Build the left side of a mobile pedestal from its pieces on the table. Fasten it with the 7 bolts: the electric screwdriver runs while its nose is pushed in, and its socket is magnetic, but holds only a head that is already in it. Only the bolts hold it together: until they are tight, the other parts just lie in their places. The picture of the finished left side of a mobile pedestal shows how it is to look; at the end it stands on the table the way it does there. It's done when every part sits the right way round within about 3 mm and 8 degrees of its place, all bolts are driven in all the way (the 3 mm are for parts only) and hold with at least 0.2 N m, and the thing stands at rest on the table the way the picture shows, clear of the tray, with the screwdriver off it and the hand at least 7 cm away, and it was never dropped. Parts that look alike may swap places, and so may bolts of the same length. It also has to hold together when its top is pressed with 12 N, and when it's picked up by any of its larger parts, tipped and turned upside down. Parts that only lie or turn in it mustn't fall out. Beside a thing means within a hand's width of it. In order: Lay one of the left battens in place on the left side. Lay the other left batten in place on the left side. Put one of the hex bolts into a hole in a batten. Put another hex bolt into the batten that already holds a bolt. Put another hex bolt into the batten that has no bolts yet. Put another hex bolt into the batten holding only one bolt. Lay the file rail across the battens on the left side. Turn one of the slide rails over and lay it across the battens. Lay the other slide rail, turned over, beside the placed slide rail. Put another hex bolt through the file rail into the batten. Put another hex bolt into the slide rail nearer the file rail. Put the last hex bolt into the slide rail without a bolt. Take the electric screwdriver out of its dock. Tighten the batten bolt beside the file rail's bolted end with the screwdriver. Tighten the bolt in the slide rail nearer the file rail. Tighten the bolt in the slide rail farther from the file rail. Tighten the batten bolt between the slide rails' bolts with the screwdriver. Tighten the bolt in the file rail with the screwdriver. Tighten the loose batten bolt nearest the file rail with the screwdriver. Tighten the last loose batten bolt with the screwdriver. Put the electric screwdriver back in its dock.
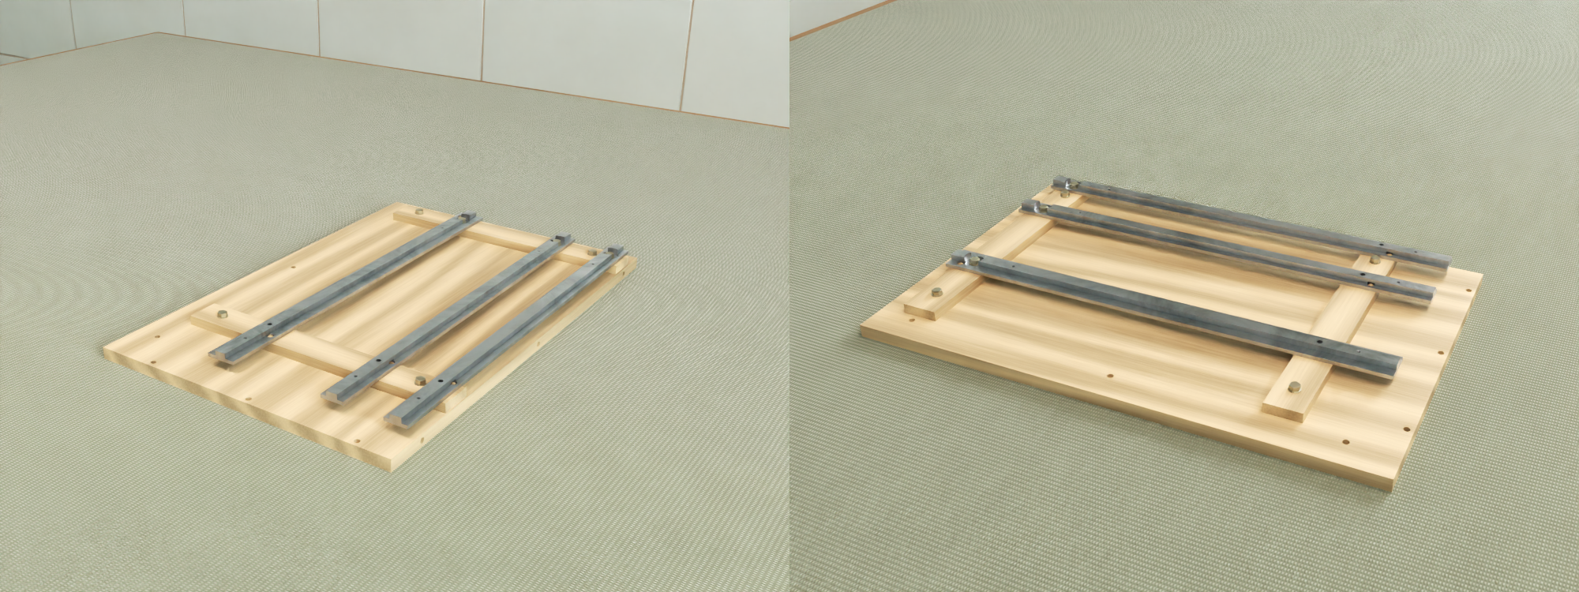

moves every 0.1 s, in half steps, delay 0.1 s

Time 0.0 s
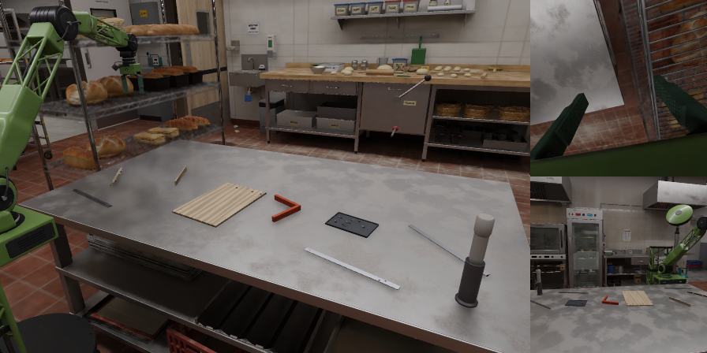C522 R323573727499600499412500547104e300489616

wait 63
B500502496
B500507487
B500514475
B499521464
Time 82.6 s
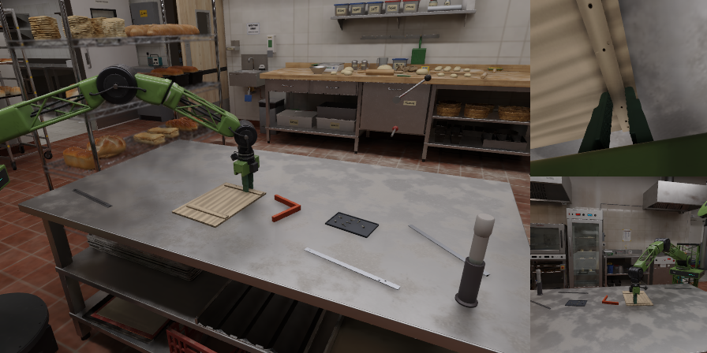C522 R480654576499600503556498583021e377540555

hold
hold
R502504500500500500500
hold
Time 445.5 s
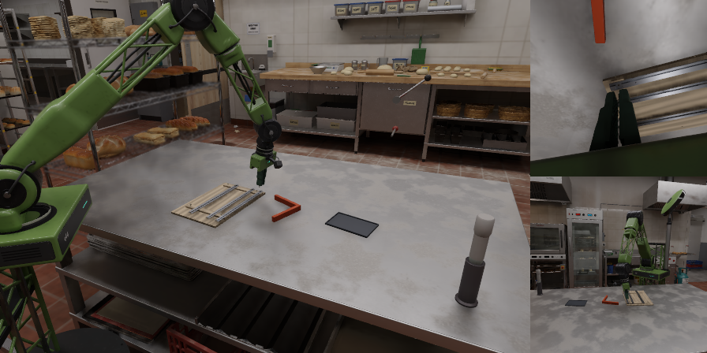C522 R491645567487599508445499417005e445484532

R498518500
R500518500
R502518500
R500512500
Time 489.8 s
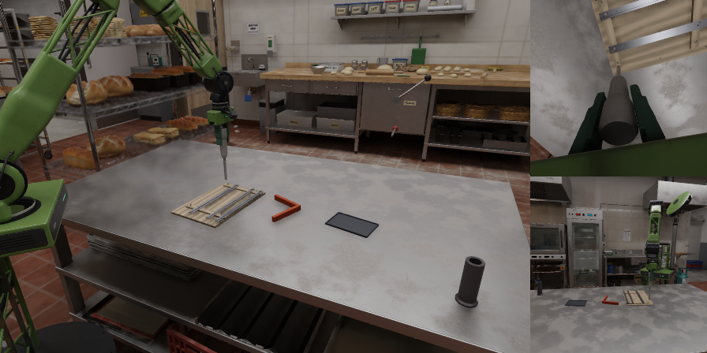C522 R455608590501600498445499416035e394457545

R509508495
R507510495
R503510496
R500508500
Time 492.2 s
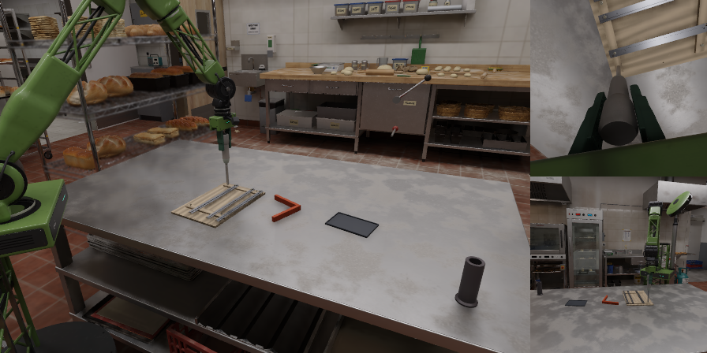C522 R457613589501600498445499416035e398460546

R500506500
hold
hold
R500506500
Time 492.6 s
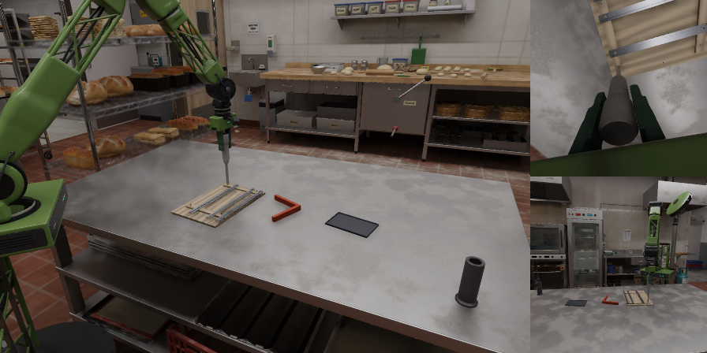C522 R457614589501600498445499416035e398461546

hold
R498506500
hold
R500506498
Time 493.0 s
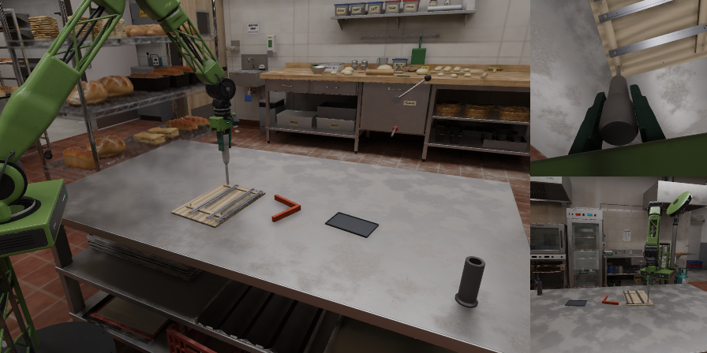C522 R457614589501600498445499416035e398461546

hold
hold
R500506500
R500508500
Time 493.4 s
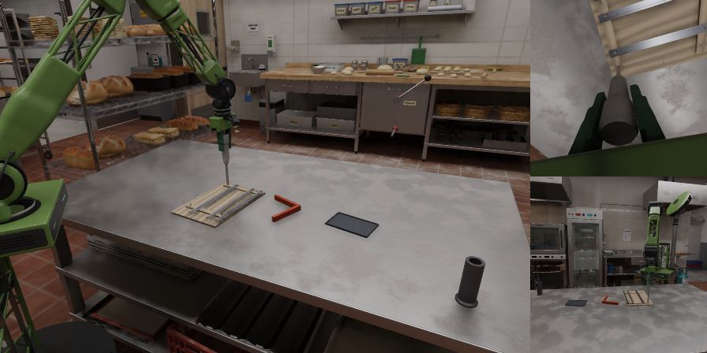C522 R457614589501600499445499416035e398461546

hold
hold
hold
R500508500
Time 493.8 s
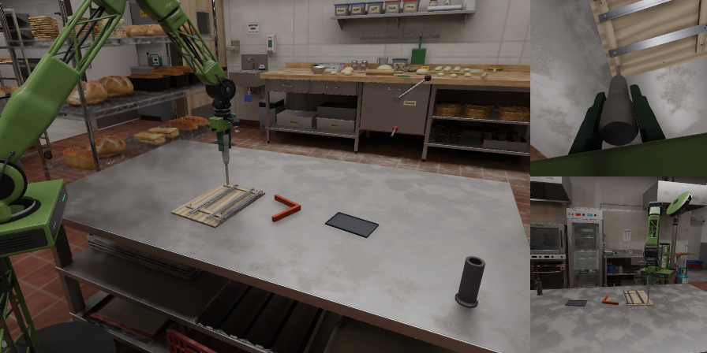C522 R457614589501600499445499416035e398461546

hold
R500506498
hold
hold
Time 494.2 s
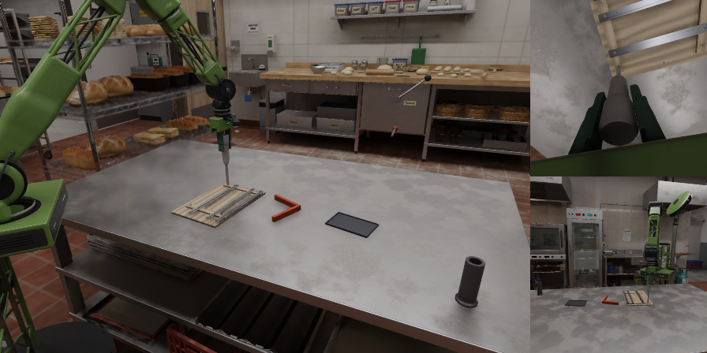C522 R457614589501600499446499416035e398461546

R500508500
hold
hold
hold
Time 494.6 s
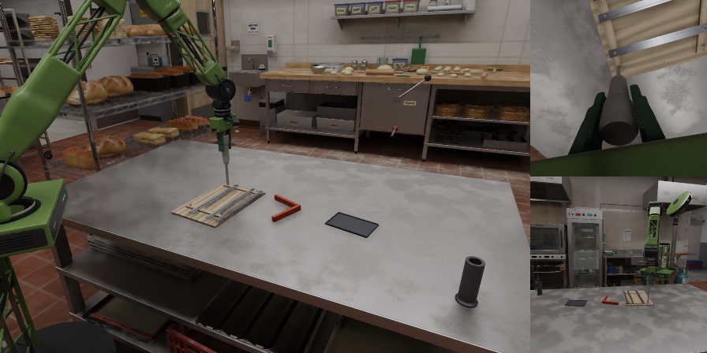C522 R457614589501600499445499416035e398461546

hold
R500508500
hold
hold
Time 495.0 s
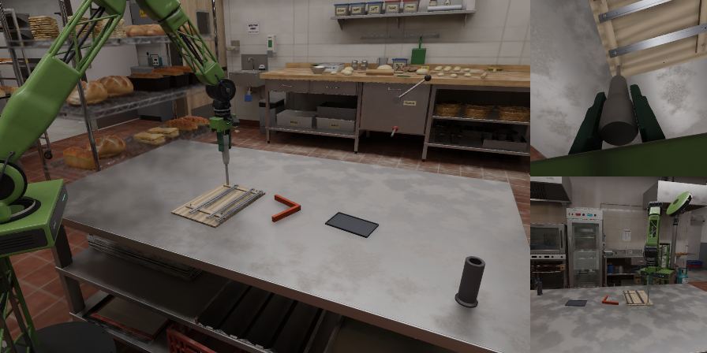C522 R457614589501600499445499416035e398461546

hold
hold
hold
hold
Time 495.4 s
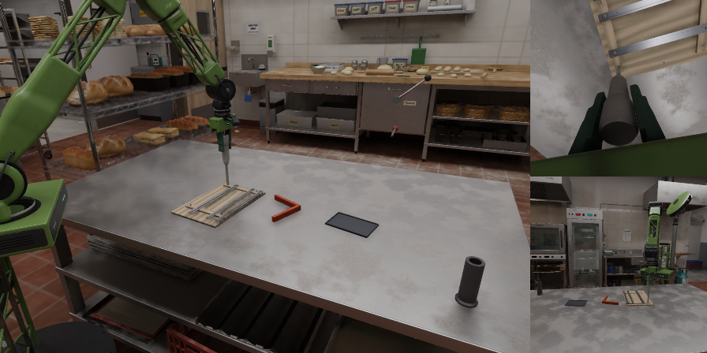C522 R457615589501600498445499416035e398461546

hold
hold
hold
hold
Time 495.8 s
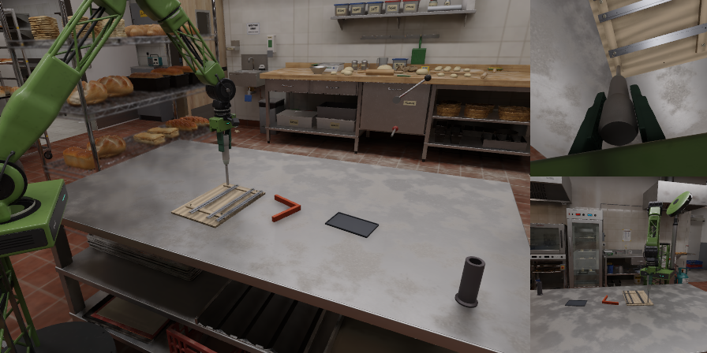C522 R457615589501600498445499416035e398461546

hold
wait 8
R500506500
R500504500500498500500
R500500500500494500500
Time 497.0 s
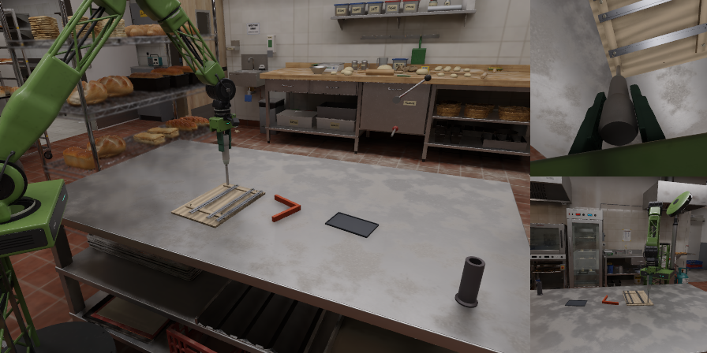C522 R457614589501600498446499416035e398461546

R500496500500492498500
R500494500500494498500
R500490500
R500486498
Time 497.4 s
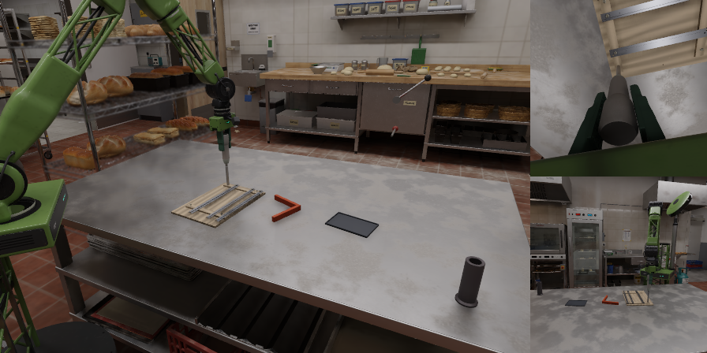C522 R457614589502600498449499414035e398460546

R498488498
R500496500
hold
hold
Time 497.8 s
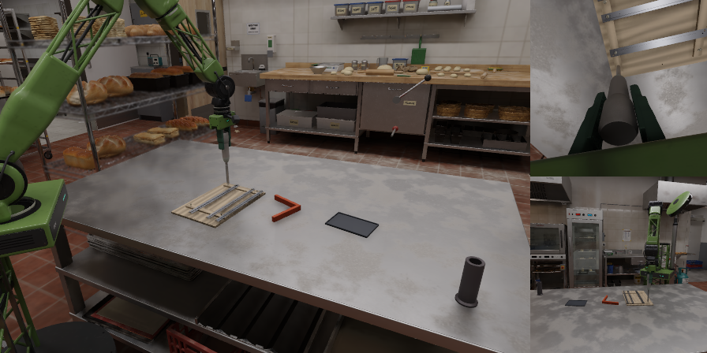C522 R457612589502600499449500414035e397459545

hold
hold
hold
hold
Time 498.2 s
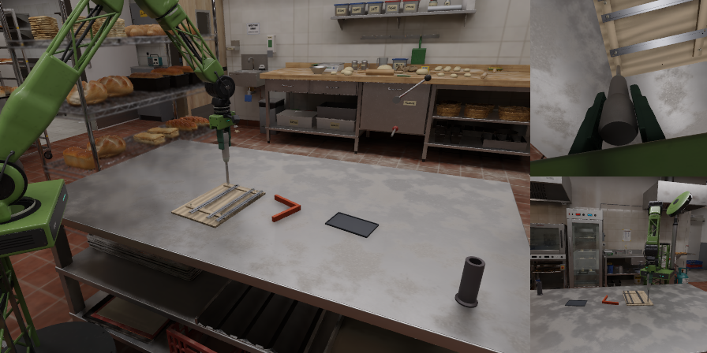C522 R457612589502600499449500414035e397459545

hold
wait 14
R500496500
R500492498
R507488495
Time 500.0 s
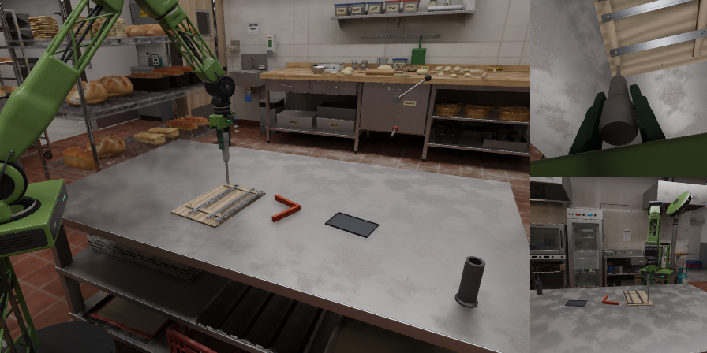C522 R457612589502600499449500414035e397459545

R522482487
R540482475500502500500
R558486464502504500500
R571494455500504500500
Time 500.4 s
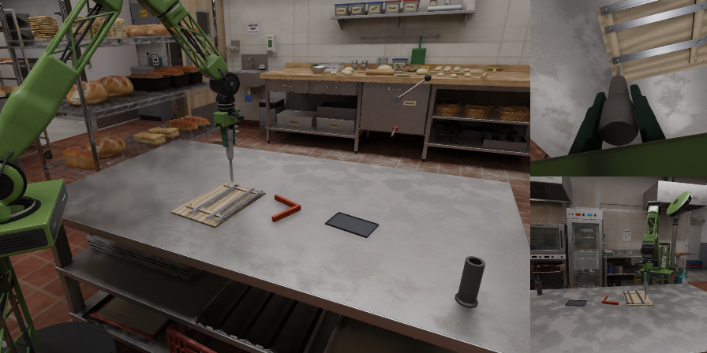C522 R463608584502600499449500414035e398459542

R571496453500504500500
R560498458500504500500
R542498472500504500500
R524500485
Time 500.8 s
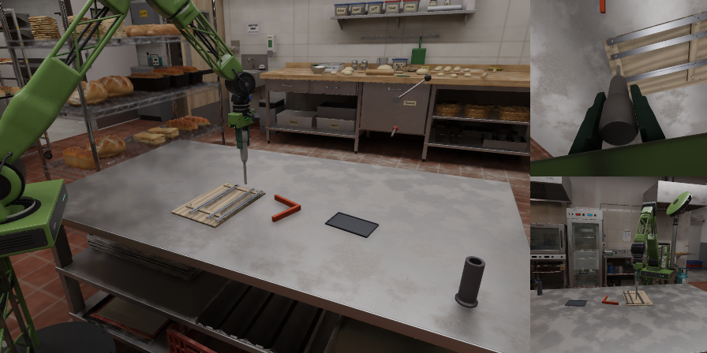C522 R478608575501600499446500416035e406462536

R511498493
hold
hold
hold
hold
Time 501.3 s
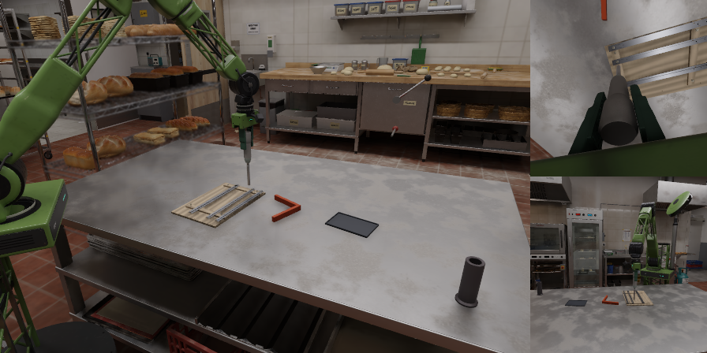C522 R480608574501600499445500416035e408463535

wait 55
R502498498
R505500497
R509504495
R513506496
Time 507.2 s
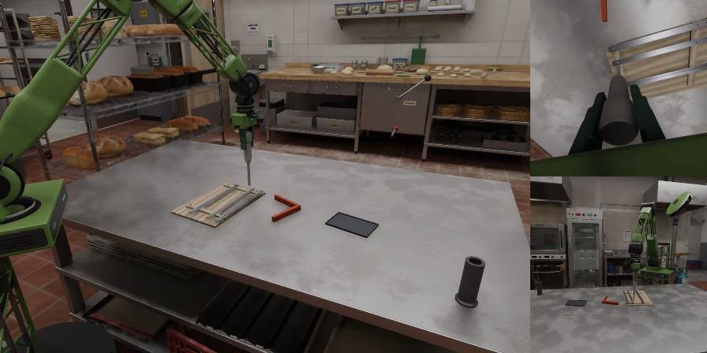C522 R480608573501600499445500416035e408463534

R511508495
R504510499
R502510500
R500508500
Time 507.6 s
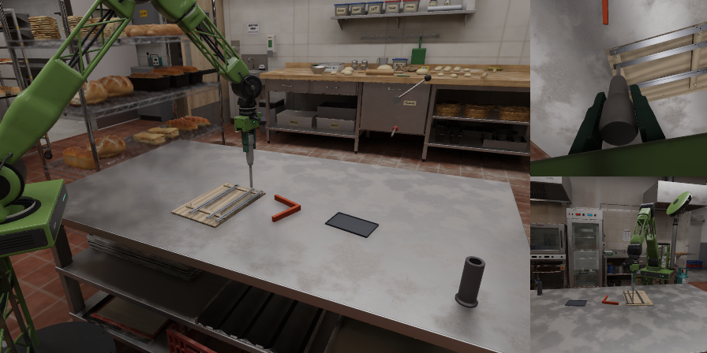C522 R482611572501600499445500416035e411464534

R500508500
R500506500
R500506500
R498508500
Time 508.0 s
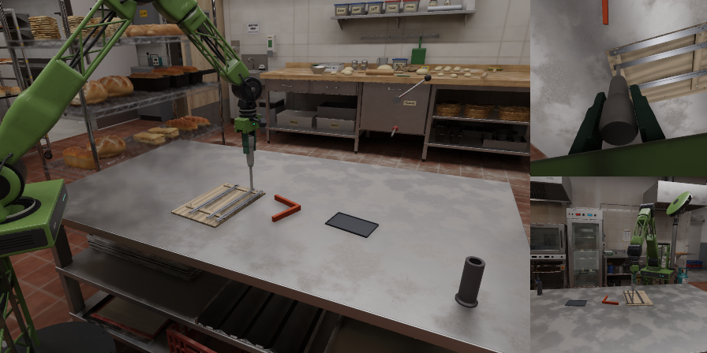C522 R482612572501600499445500416035e411465535

R500506500
R500508500
hold
R502508500
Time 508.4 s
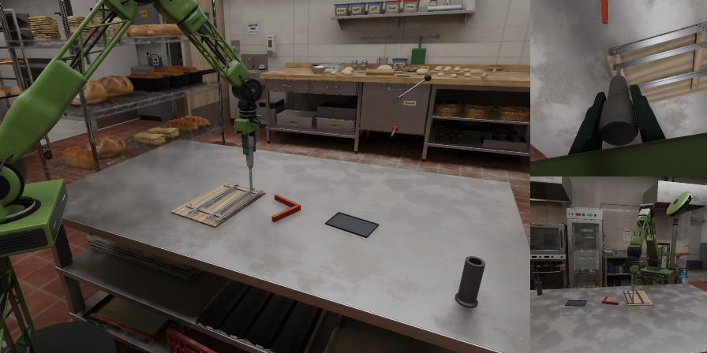C522 R482613572500600499445499416035e412466535

hold
hold
hold
hold
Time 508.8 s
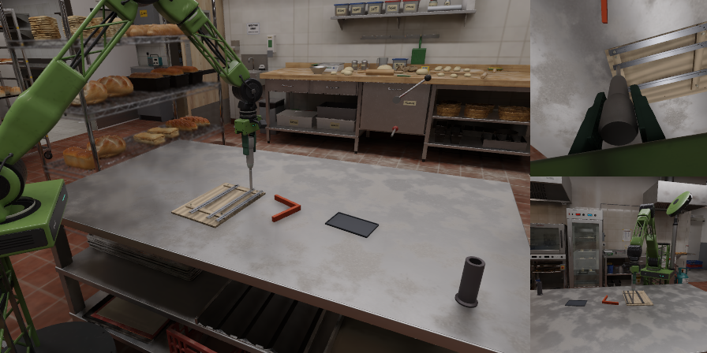C522 R482613572500600499445499416035e412466535

hold
hold
hold
hold
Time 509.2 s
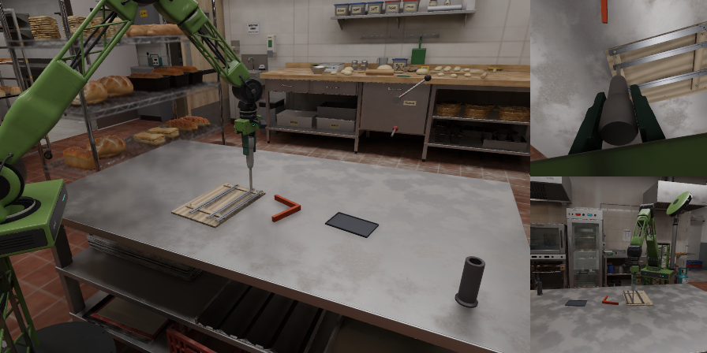C522 R482613572500600499445499416035e412466535

hold
hold
R500506500
hold
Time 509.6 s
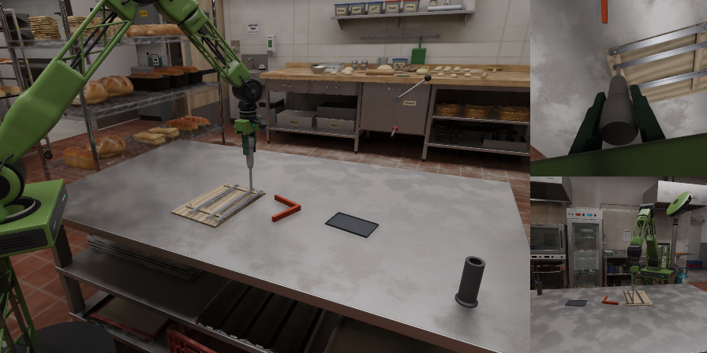C522 R482613572500600499445499416035e412466535

hold
R500506500
hold
hold
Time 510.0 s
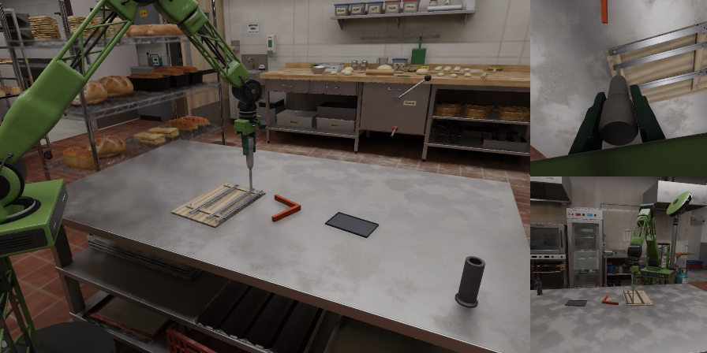C522 R482613572501600499445500416035e412466535

hold
hold
R500506500
hold
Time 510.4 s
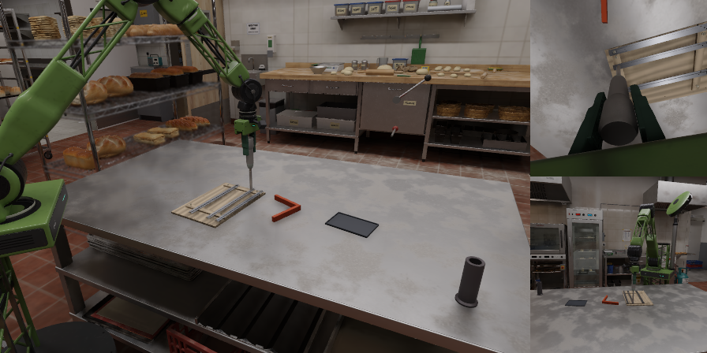C522 R482614572501600499445500416035e412466535

hold
R500506498
hold
R500506500
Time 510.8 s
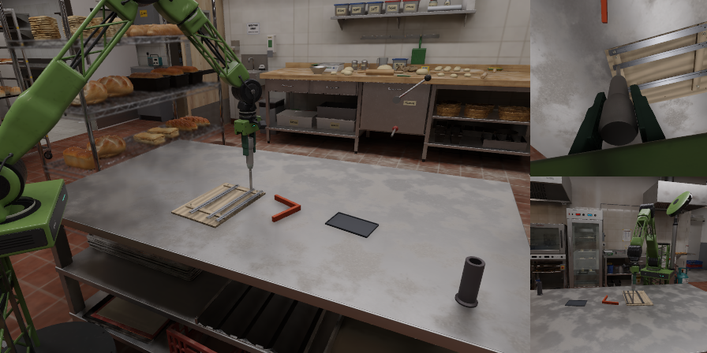C522 R482614572501600499445500416035e412466535

hold
R500506500
hold
R500506500
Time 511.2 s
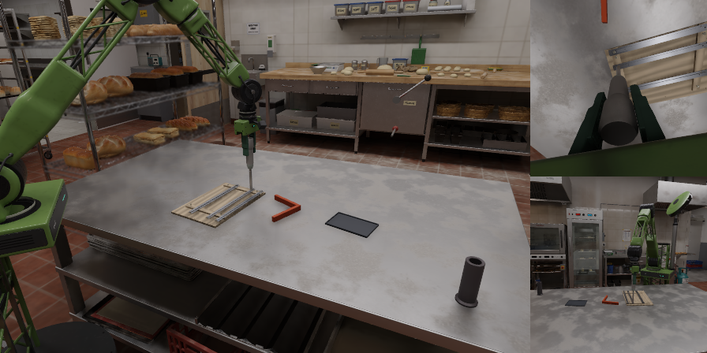C522 R482614572501600499445500416035e412466535

hold
hold
R500506500
hold
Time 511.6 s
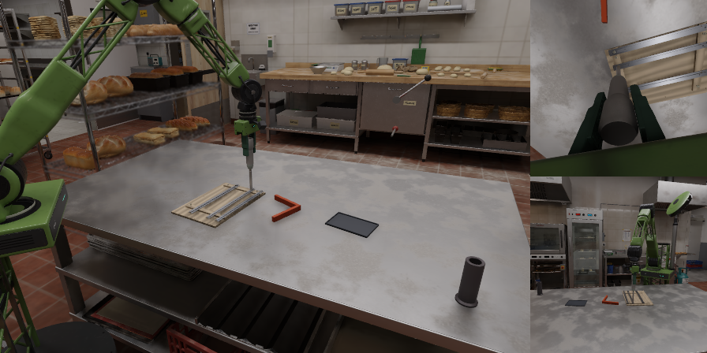C522 R482614572501600499445500416035e412466535

R502506500
hold
R500506500
hold
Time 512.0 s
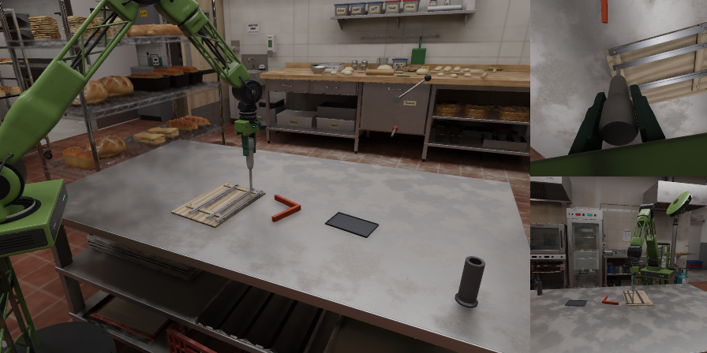C522 R482614572501600499446499416035e413466535

hold
R500506500
hold
hold
hold
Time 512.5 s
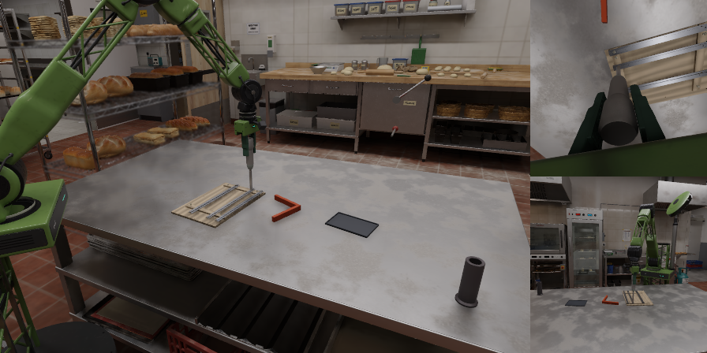C522 R482614572501600499445500416035e412466535

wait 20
R500504500500498498500
R500502500500496498500
R500498500500494500500
R500494500500494500500
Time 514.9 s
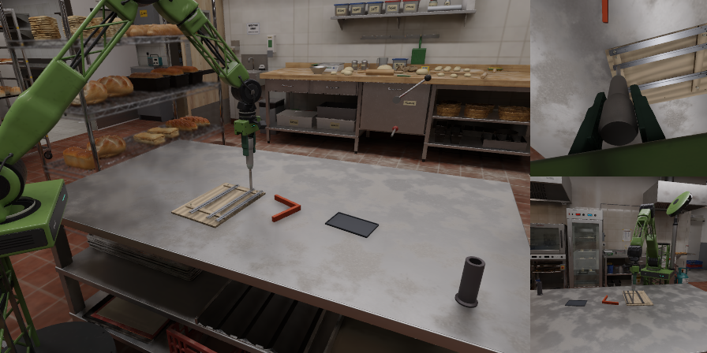C522 R482614572501600499447500415035e412466535

R500490500500496498500
R500486500
R500486500500498500500
hold
